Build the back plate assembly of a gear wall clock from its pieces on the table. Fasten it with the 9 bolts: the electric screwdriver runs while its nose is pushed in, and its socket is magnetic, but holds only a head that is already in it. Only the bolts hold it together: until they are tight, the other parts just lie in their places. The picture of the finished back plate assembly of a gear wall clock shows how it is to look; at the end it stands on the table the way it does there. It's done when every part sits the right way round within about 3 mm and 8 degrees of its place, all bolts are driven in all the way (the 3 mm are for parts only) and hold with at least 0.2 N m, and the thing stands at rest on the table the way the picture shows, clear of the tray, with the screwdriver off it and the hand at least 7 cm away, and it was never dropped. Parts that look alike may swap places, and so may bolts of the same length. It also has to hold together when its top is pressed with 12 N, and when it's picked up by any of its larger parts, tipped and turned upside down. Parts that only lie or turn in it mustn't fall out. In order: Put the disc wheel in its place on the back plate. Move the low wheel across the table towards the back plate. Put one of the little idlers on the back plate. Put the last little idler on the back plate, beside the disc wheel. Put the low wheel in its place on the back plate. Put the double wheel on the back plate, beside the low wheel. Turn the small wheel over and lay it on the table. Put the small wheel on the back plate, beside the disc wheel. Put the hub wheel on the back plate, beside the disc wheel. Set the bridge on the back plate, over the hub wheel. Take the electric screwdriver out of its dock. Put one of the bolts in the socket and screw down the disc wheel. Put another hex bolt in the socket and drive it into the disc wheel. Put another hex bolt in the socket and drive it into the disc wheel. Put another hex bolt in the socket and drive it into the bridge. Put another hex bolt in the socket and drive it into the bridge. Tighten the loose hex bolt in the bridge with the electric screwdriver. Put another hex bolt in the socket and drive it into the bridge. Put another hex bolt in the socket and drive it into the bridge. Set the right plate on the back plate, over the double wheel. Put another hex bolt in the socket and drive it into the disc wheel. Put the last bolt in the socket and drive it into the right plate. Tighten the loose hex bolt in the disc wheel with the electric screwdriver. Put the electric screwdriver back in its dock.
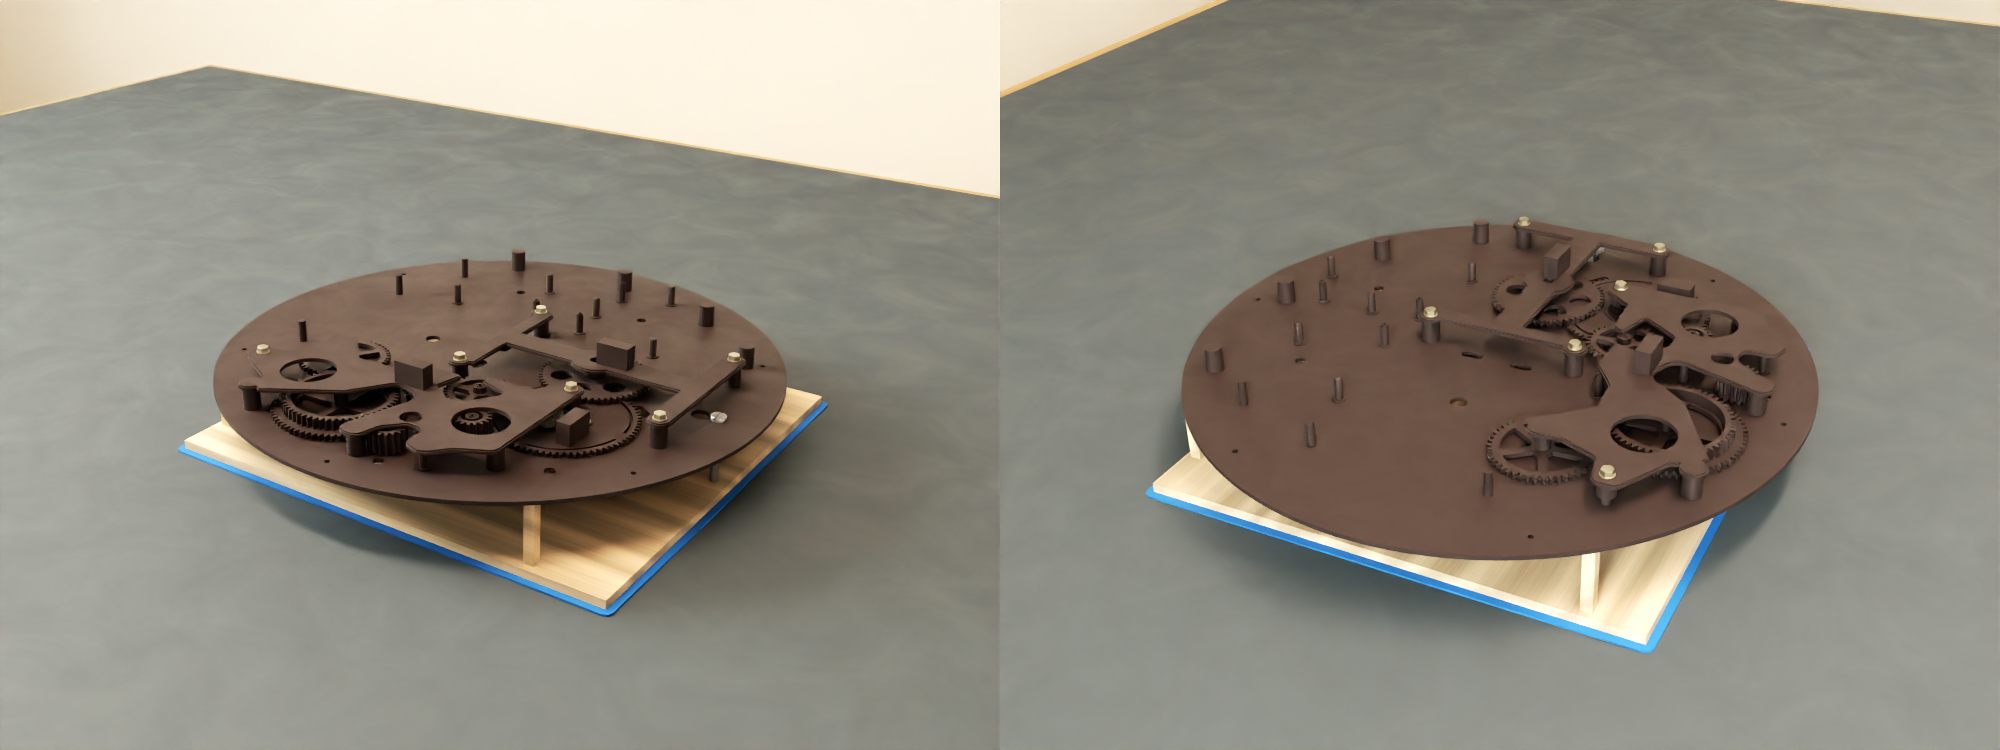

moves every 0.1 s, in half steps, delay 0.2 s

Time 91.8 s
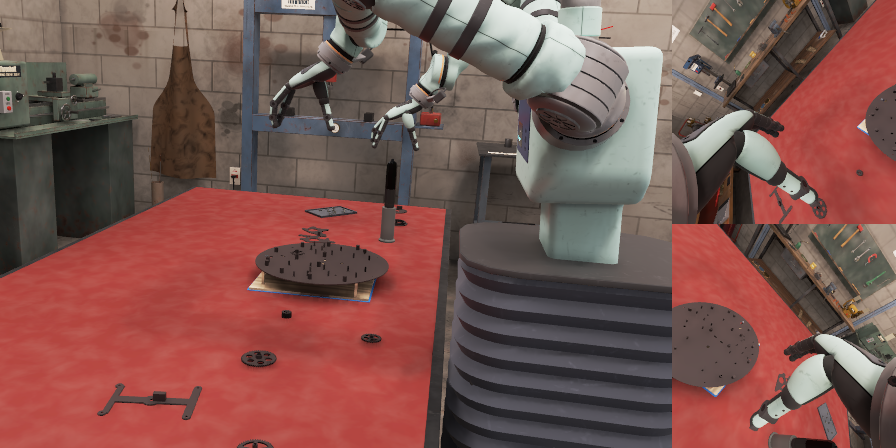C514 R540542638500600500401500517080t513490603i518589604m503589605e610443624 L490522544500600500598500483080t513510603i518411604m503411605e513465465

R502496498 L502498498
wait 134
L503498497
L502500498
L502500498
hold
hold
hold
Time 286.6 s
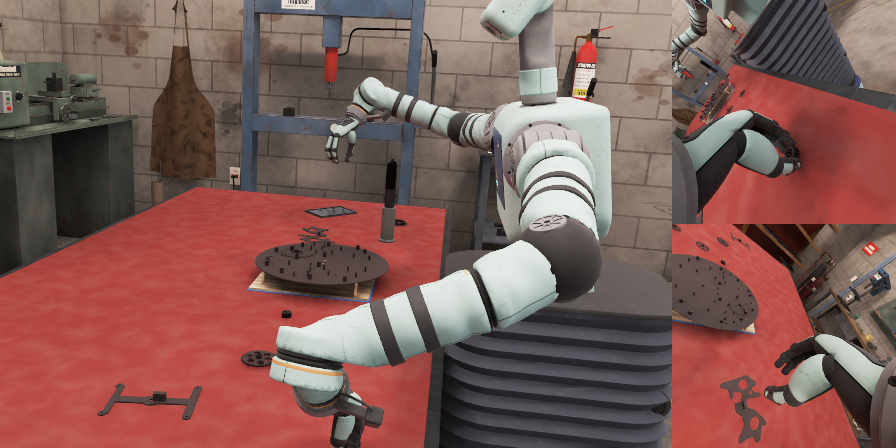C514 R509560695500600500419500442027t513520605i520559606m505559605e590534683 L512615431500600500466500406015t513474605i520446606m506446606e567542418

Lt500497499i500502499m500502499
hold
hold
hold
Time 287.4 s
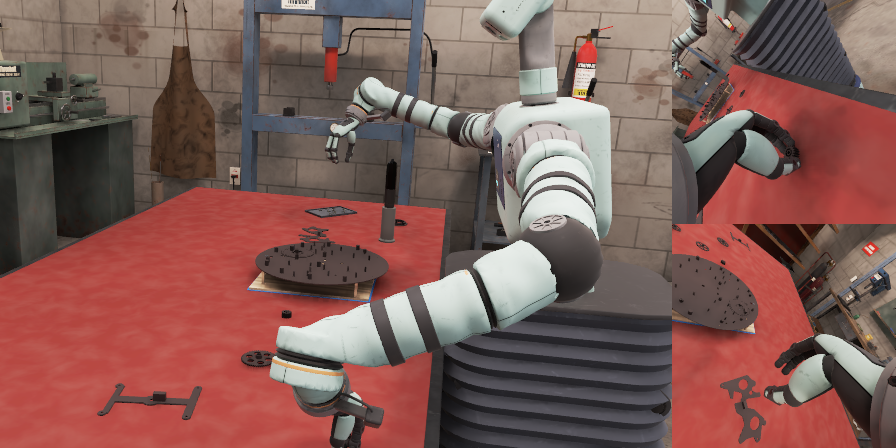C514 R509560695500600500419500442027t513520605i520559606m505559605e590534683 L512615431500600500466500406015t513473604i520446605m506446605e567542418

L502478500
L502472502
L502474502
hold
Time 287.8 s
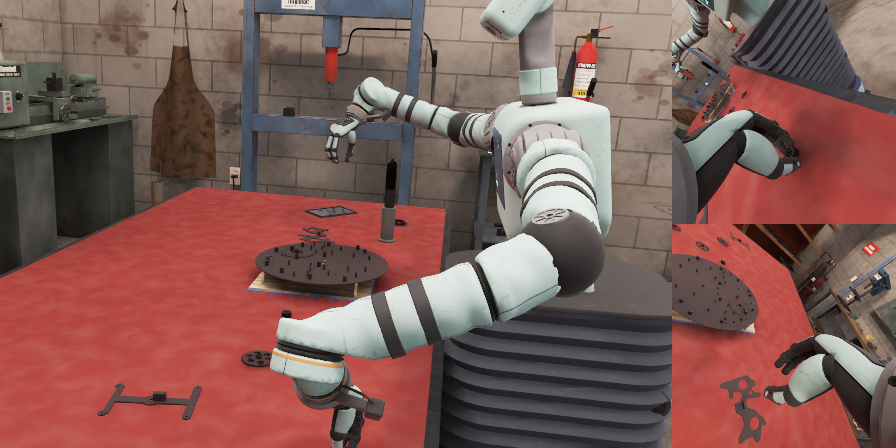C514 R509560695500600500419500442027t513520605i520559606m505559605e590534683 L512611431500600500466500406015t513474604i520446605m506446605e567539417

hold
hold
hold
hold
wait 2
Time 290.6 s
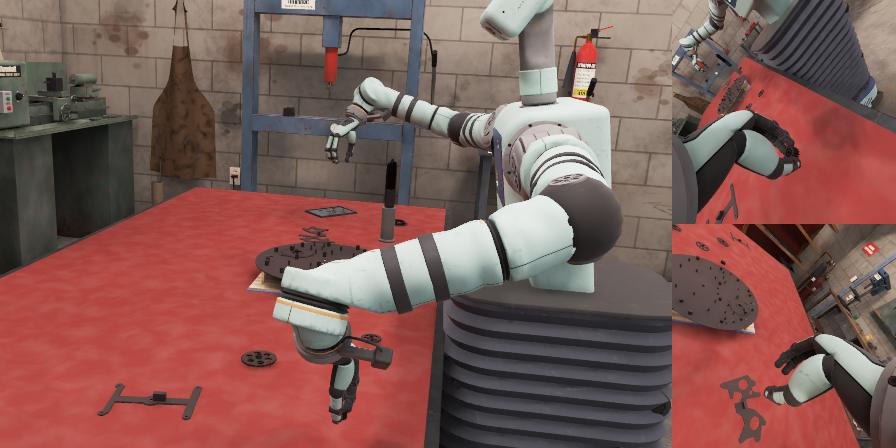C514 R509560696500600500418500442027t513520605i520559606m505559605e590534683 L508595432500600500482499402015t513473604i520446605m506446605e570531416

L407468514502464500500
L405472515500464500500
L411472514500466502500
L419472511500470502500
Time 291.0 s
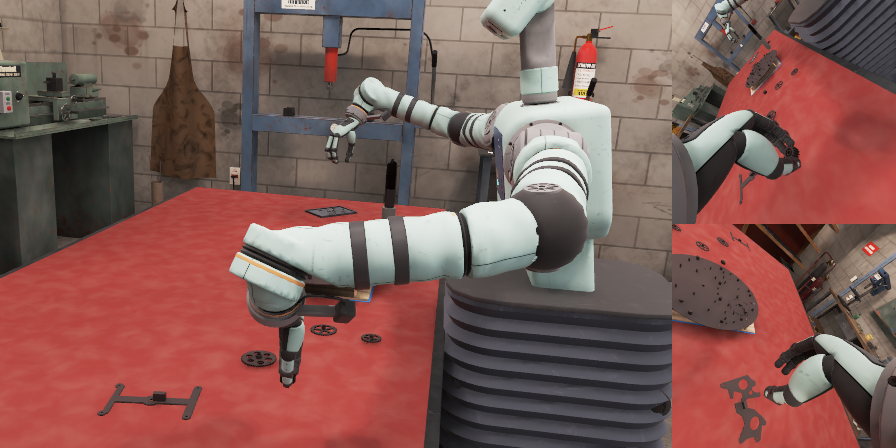C514 R508560695500600500419500442027t513520605i520559606m505559605e590534683 L488587435501600501509501400015t513473604i520446605m506446605e558535419

L429474511500474502500
L437478514500476502500
L447482512500478502500
L457486509498482502500
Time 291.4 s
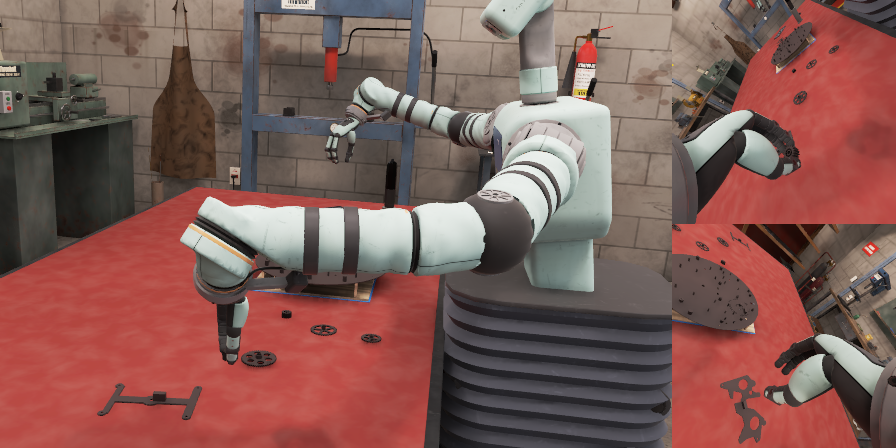C514 R509560695500600500419500442027t513520605i520559606m505559605e591534683 L472582438501600502529502404015t513473604i520446605m506446605e547537424

L470488505498488502500
L488494502
hold
hold
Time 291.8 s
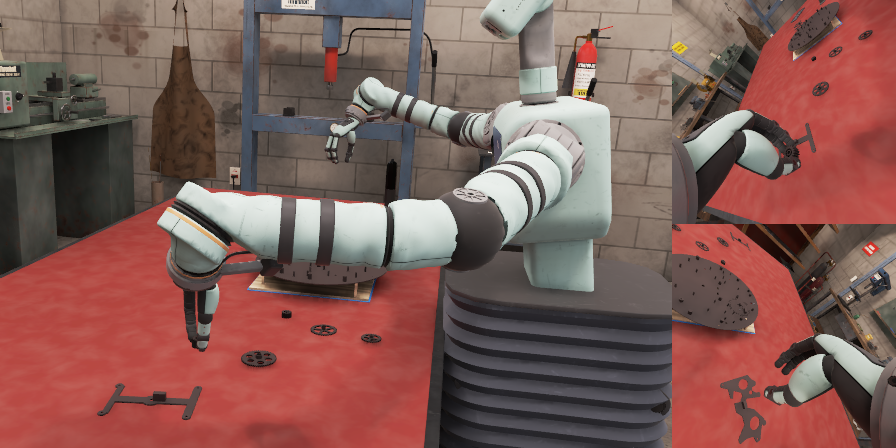C514 R509560696500600500419500442027t513520605i520559606m505559605e591534683 L465580439500600501538501407015t513473604i520446605m506446605e542538427

hold
hold
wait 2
B500496500
B500486500
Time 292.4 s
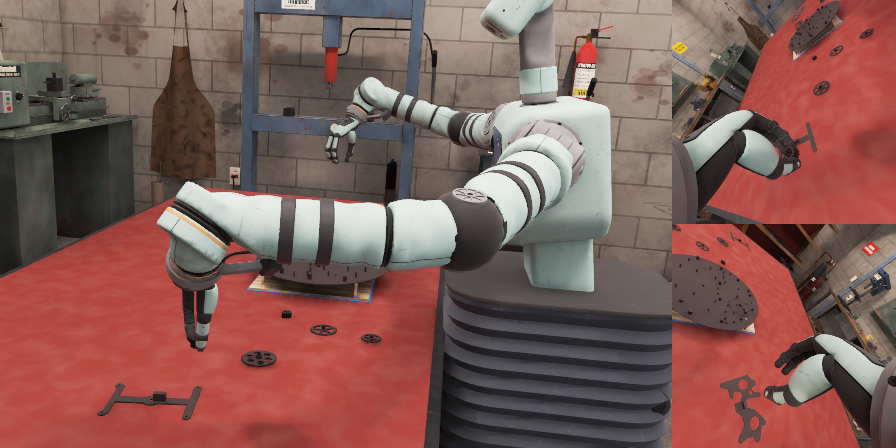C514 R509560696500600500418500442027t513520605i520559606m505559605e591534683 L465580439500600501538501407015t513473604i520446605m506446605e542538427

B499473501
B499461501
B499451501
B499444501
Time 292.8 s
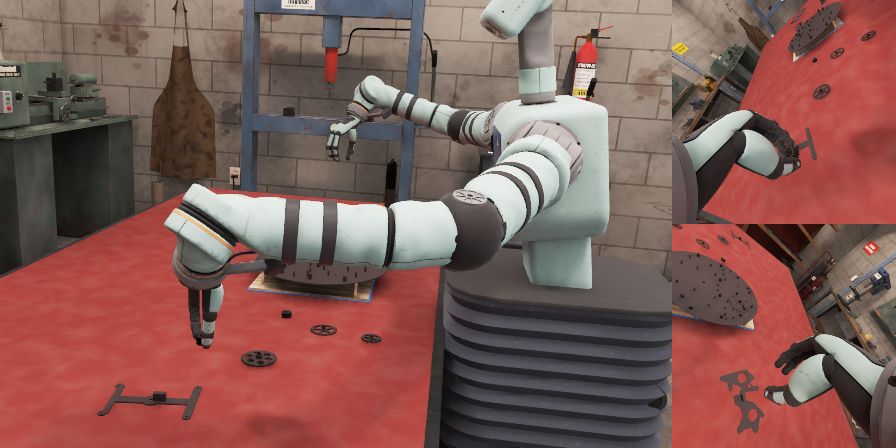C514 R510559705500600501419500442027t513520605i520559606m505559605e592534694 L467581449500600502538502407015t513473604i520446605m506446605e545537438

L502496502 B499439501
B499438500
B499440500
B499443501
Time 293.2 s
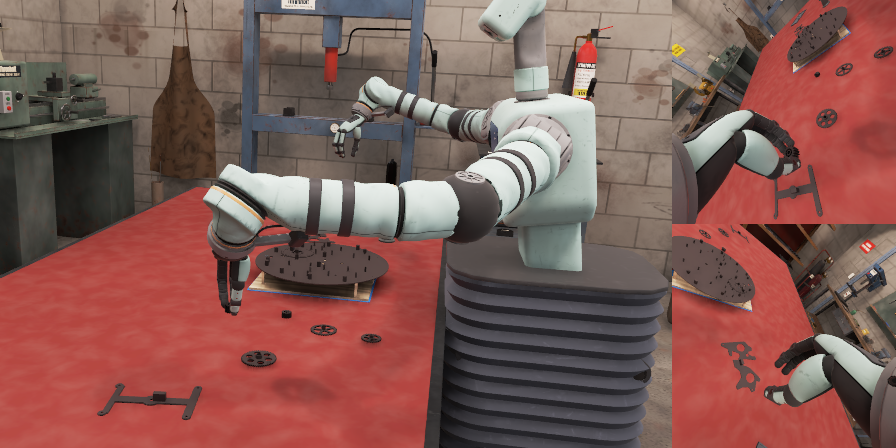C514 R514560732500600500419500442027t513520605i520559606m505559605e596534720 L472580475500600501538501408015t513473604i520446605m506446605e549538463

B499450501
B499460501
B499471500
B499484500
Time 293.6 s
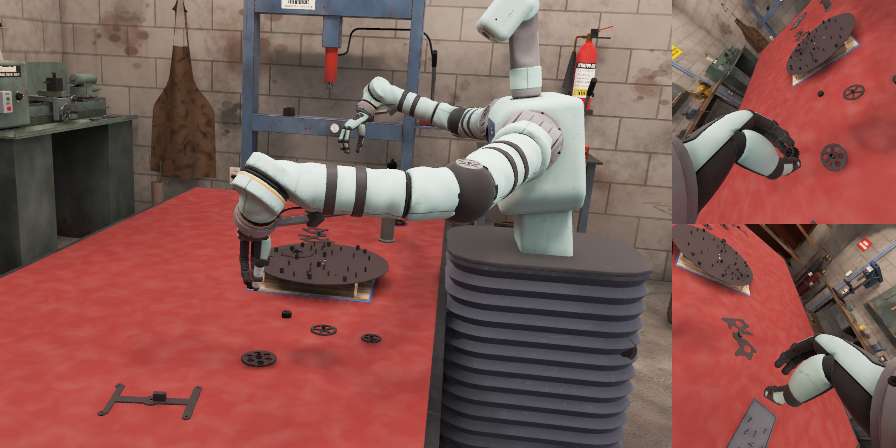C514 R518561754500600499419499441027t513520605i520559606m505559605e600534741 L476579497500600501538501408015t513473604i520446605m506446605e553538485

hold
hold
hold
hold
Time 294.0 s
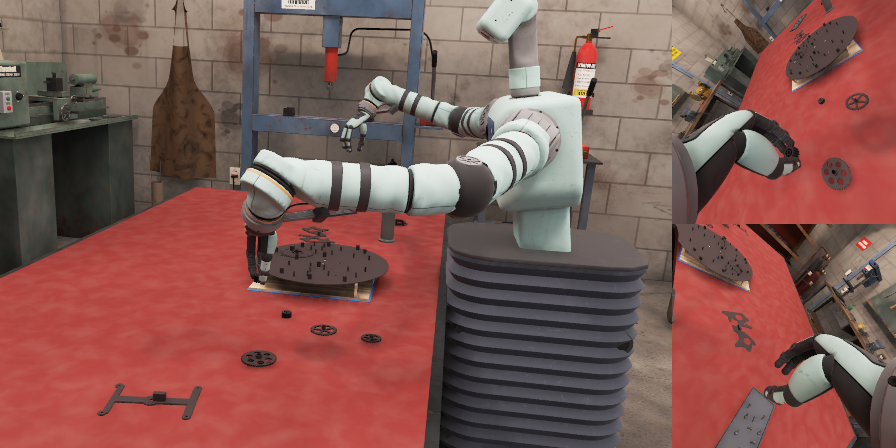C514 R519560757500600500419500441027t513520605i520559606m505559605e601534745 L477580500500600501538501408015t513473604i520446605m506446605e554538489

hold
L503494504500500500500
hold
hold
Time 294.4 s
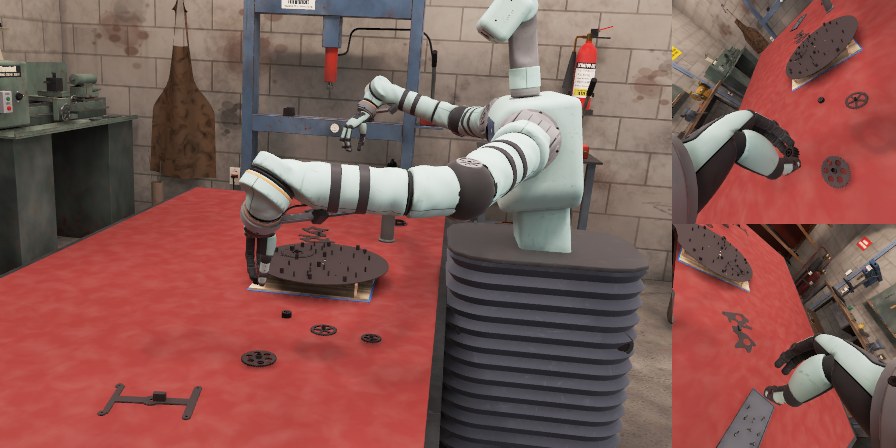C514 R519560757500600500419500442027t513520605i520559606m505559605e601534745 L477580500500600501538501408015t513473604i520446605m506446605e554538489

hold
hold
hold
hold
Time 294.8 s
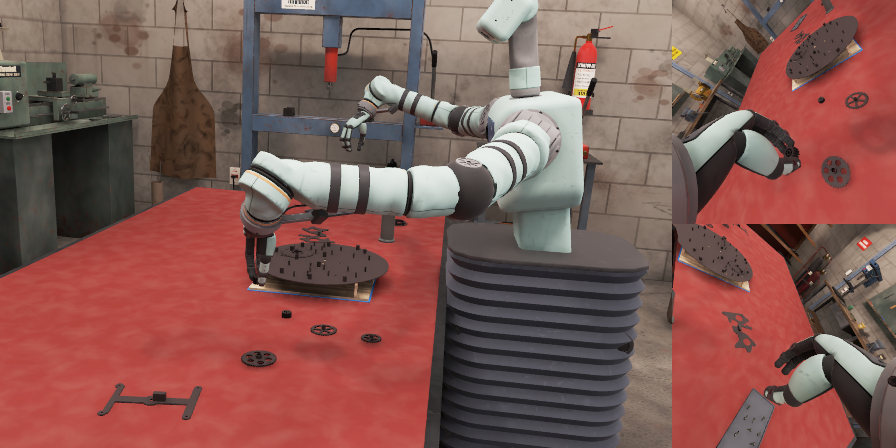C514 R519560757500600500419500441027t513520605i520559606m505559605e601534745 L476580500500600502538501408015t513473604i520446605m506446605e554538489

hold
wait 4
L503498510
L505500523
L510500539
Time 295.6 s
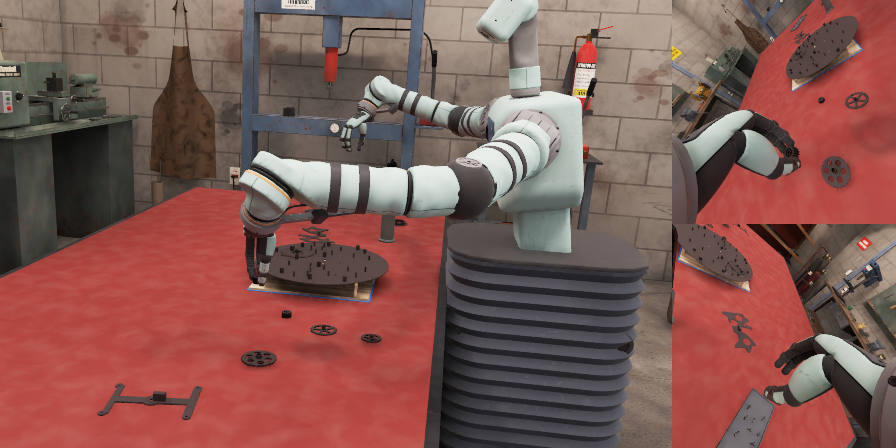C514 R519560757500600500419500441027t513520605i520559606m505559605e601534745 L476580500500600501538501408015t513473604i520446605m506446605e554538489

L512500555
L516504570
L520506584
L524508592
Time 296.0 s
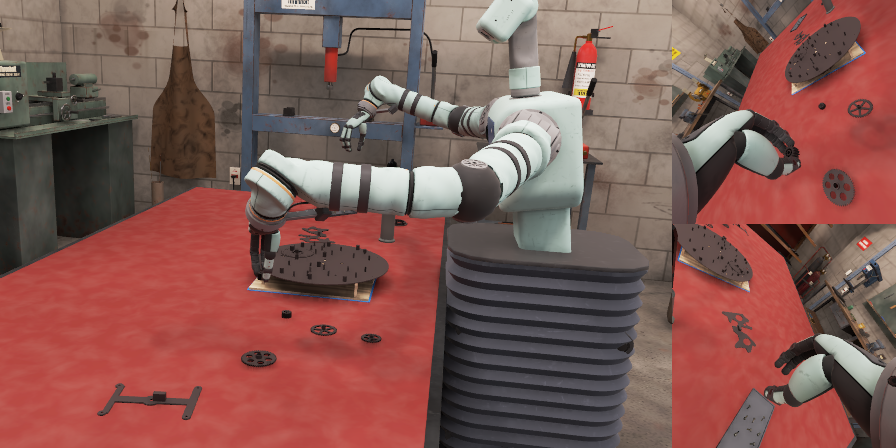C514 R519560757500600500419500441027t513520605i520559606m505559605e601534745 L478581511500600501538501408015t513473604i520446605m506446605e557538487

L523510598
L521508600
L519506600
L519506600
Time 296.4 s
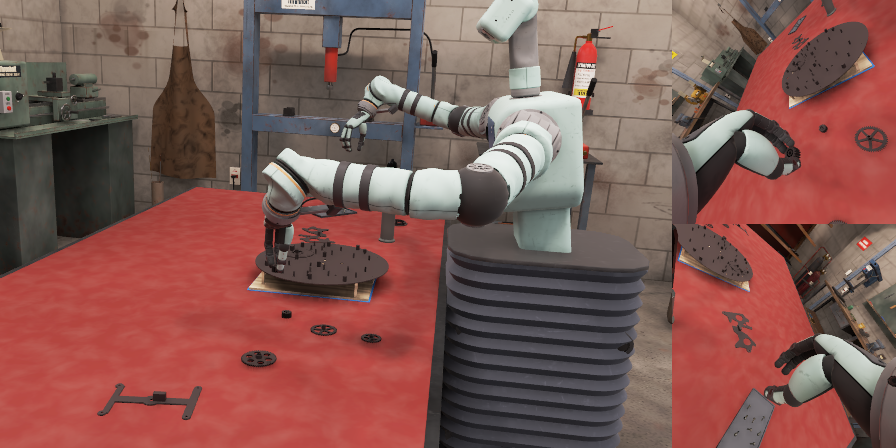C514 R519560757500600500419500442027t513520605i520559606m505559605e601534745 L483583531500600501539501408015t513473604i520446605m506446605e558540487

L521506600
L519506600
L519504598
L518504596
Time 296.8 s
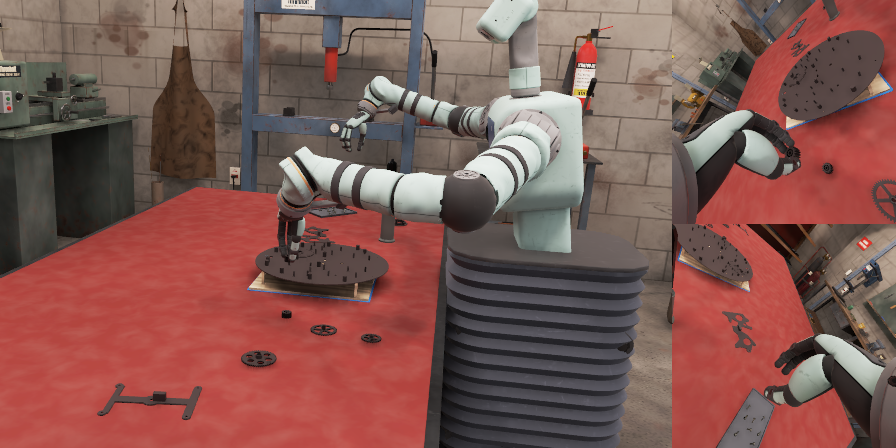C514 R519560757500600500419500441027t513520605i520559606m505559605e601534745 L486586554500600501539501408015t513473604i520446605m506446605e553544491

L518504596
L520508594
L520512594
L522512596
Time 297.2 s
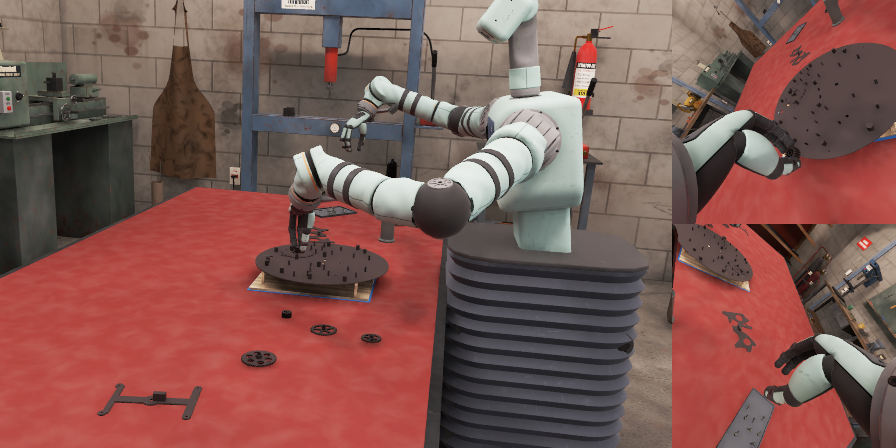C514 R519560757500600500419500441027t513520605i520559606m505559605e601534745 L490587576500600501539501408015t513473604i520446605m506446605e544549500

L524508595
L522506598
L519504598
L518504596
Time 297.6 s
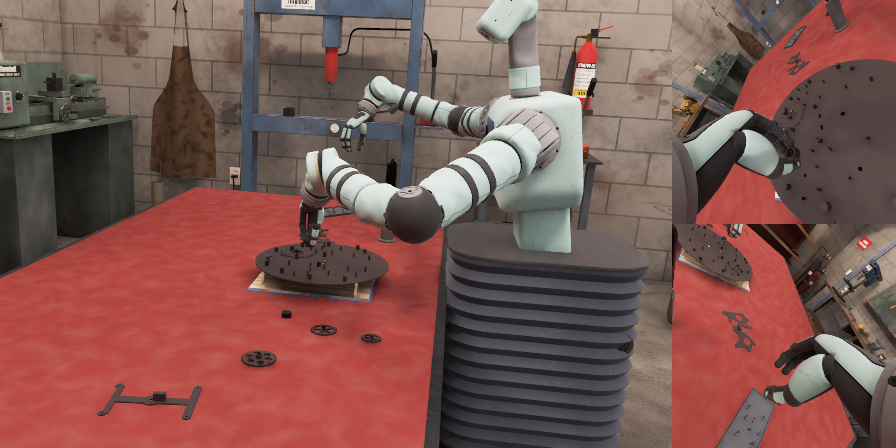C514 R519560757500600500419500441027t513520605i520559606m505559605e601534745 L495590598500600501538501408015t513473604i520446605m506446605e535555513

L520506594
L519504588502502502500
L518502582
L515504573e490518568
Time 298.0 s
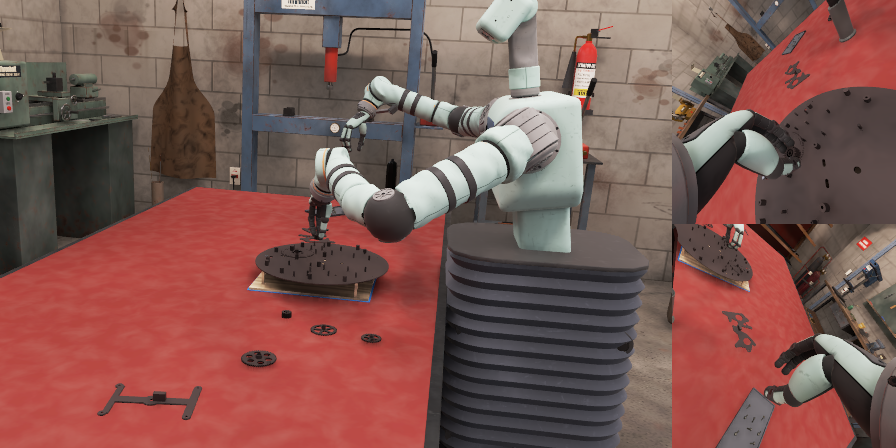C514 R519560757500600500419500441027t513520605i520559606m505559605e601534745 L498592619500600501538501408015t513473604i520446605m506446605e528559530

L511508561
L509514547
L509520533
L507520519
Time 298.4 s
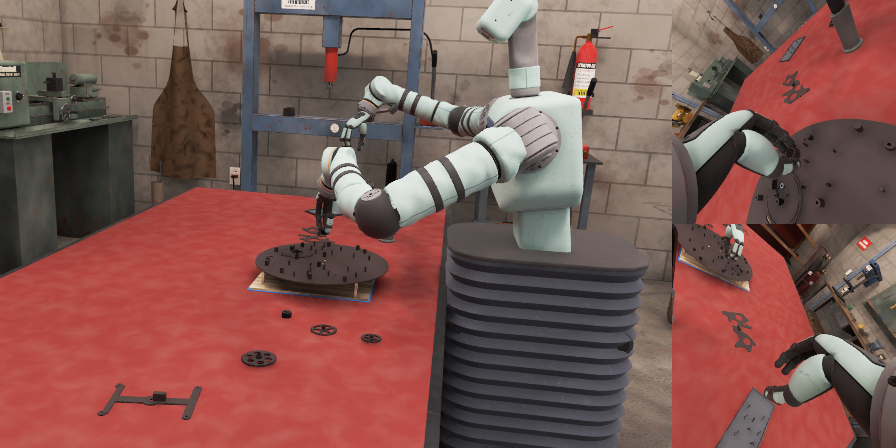C514 R519560757500600500419500442027t513520605i520559606m505559605e601534745 L501594635499600502538502407015t513473604i520446605m506446605e527562543

L503518506
L500512498
L502502498
hold
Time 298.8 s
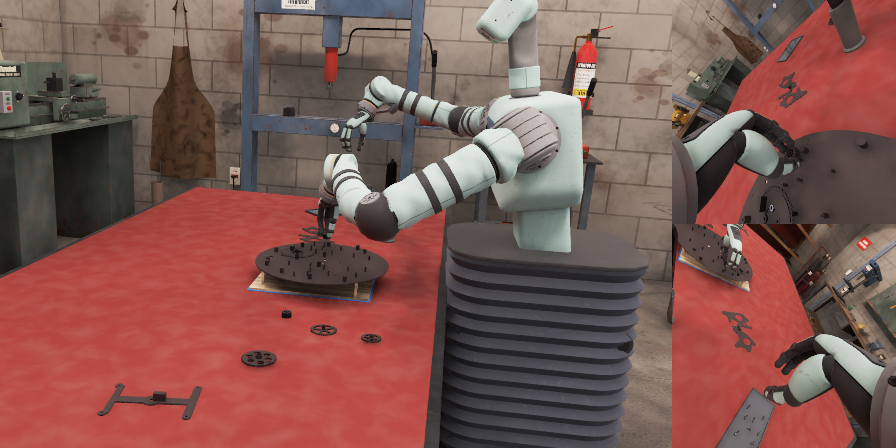C514 R519560757500600500419500441027t513520605i520559606m505559605e601534745 L502599639499600502538502407015t513473604i520446605m506446605e528564545

hold
hold
hold
hold
L502498498
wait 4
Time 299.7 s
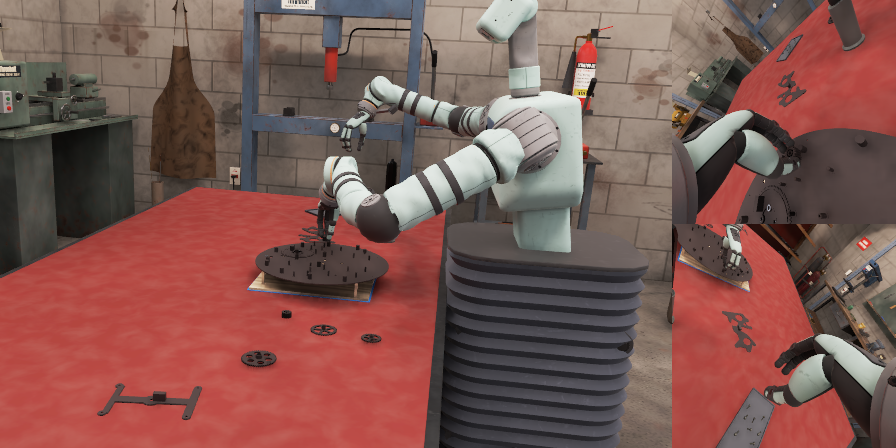C514 R519560757500600500419500441027t513520605i520559606m505559605e601534745 L502600639499600502538502407015t513473604i520446605m506446605e528564545

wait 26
L502498498
L497502496503500495500
L495506497505500493500
L497502496
hold
hold
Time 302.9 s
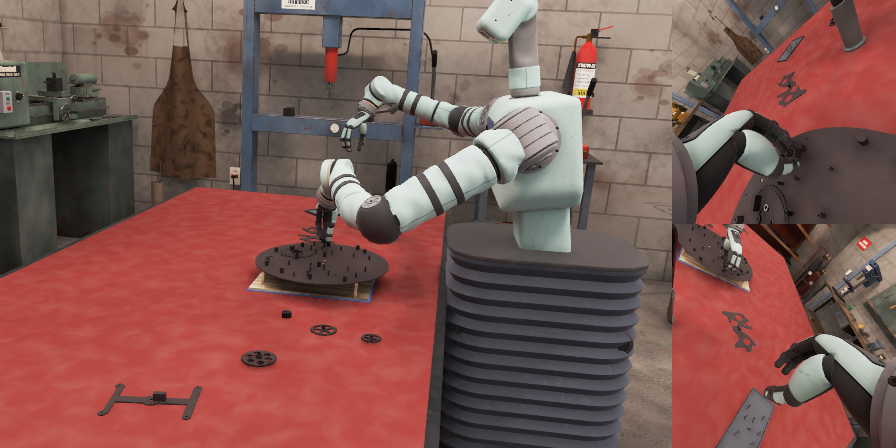C514 R519560757500600500419500441027t513520605i520559606m505559605e601534745 L501601639502600504538503407015t513473604i520446605m506446605e528565545

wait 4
L500498498
L500500500
L498500500
L498502500
L500502498
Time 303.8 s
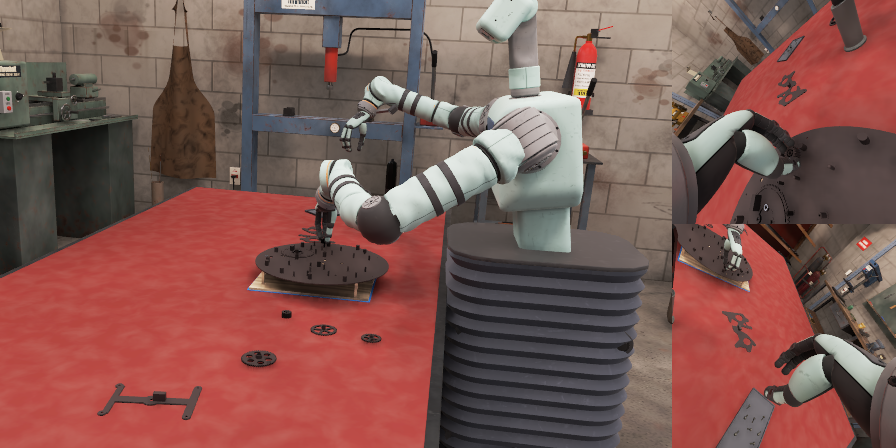C514 R519560757500600500419500441027t513520605i520559606m505559605e601534745 L501601639502600504538503407015t513473604i520446605m506446605e528565545

L502502498
L502502498
hold
hold
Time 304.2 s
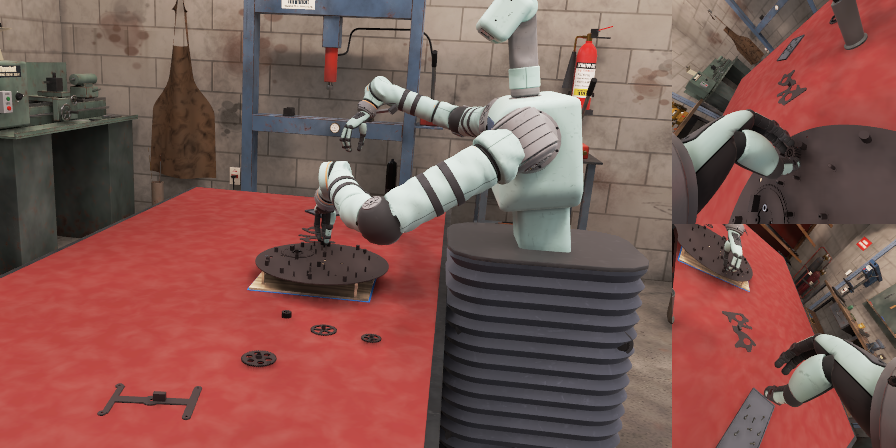C514 R519560757500600500419500441027t513520605i520559606m505559605e601534745 L500602639502600504538503407015t513473604i520446605m506446605e529566545

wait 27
L502498498
L502500498
L502502498
L502502498
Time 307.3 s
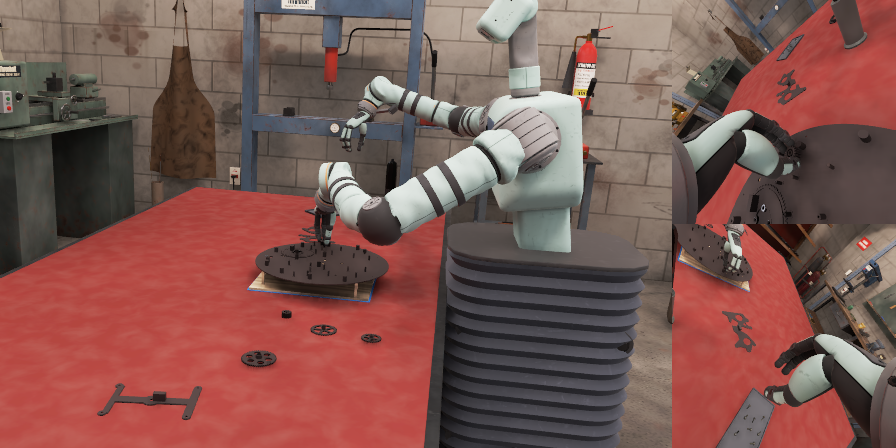C514 R519560757500600500419500441027t513520605i520559606m505559605e601534745 L500603639502600504538503407015t513473604i520446605m506446605e529566545

L500502498
L500502498
L499502496
L499502496t499497500
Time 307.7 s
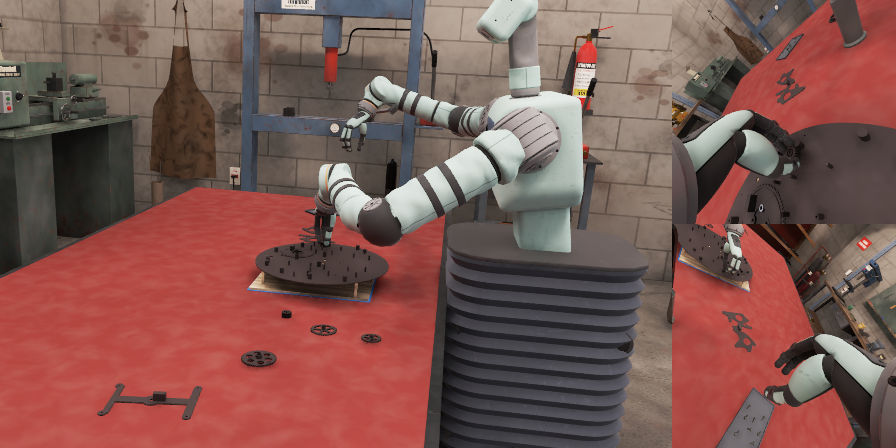C514 R519560757500600500419500441027t513520605i520559606m505559605e601534745 L500604639502600504538503407015t513474604i520446605m506446605e529566546

hold
L500498498
hold
hold
